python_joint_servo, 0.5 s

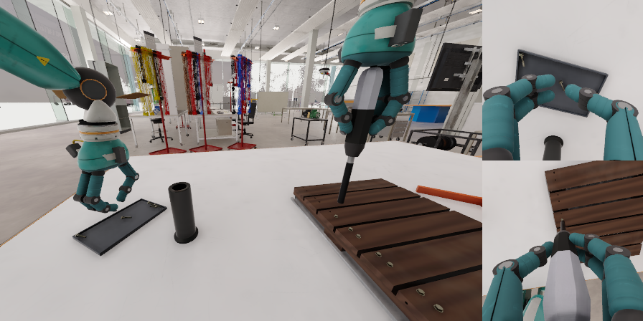R joints 113 76 -84 114 -76 85 -29, 450 -218 223, 1 -2 -100, 0 -100 2, 19, tips 0 -18 144, 12 17 146, -12 19 146. L joints 114 58 -120 90 -74 55 30, 528 250 45, -1 5 -100, 96 -27 -3, 12, tips 0 12 134, 12 -17 138, -12 -18 138. Torso joints 439. Base. Head -4 20. Camera 197 -7 258, 94 -7 -34, -8 -100 0
right.servo_j([1.967, 1.324, -1.461, 1.983, -1.334, 1.477, -0.498])
right.gripper.move(0.019)
right.move_thumb(0.000, -0.018, 0.144)
right.move_index(0.012, 0.017, 0.146)
right.move_middle(-0.012, 0.019, 0.146)
left.servo_j([1.992, 1.010, -2.094, 1.569, -1.284, 0.957, 0.530])
left.gripper.move(0.012)
left.move_thumb(0.000, 0.012, 0.134)
left.move_index(0.012, -0.017, 0.138)
left.move_middle(-0.012, -0.018, 0.138)
torso.move(0.439)
base.move(0.000, 0.000, 0.000)
head.move(-0.076, 0.348)

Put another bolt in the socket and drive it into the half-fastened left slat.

right.servo_j([1.971, 1.326, -1.459, 1.984, -1.331, 1.481, -0.498])
right.gripper.move(0.004)
right.move_thumb(0.000, 0.010, 0.130)
right.move_index(0.012, -0.004, 0.136)
right.move_middle(-0.012, -0.003, 0.137)
left.servo_j([2.040, 0.957, -2.159, 1.533, -1.149, 0.890, 1.428])
left.gripper.move(0.004)
left.move_thumb(0.000, 0.011, 0.127)
left.move_index(0.012, -0.009, 0.128)
left.move_middle(-0.012, -0.009, 0.128)
head.move(-0.074, 0.348)
